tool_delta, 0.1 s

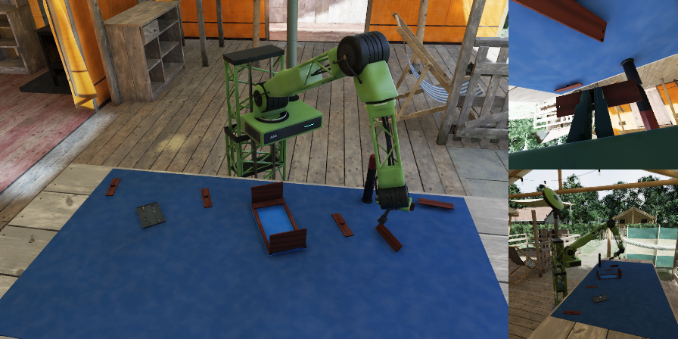R 505 968 1168, 32 71 63, -89 0 45, 7. Base. Camera 1097, -2 56 83, 100 3 0

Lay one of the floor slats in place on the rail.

R499500500500500500493 B461454485
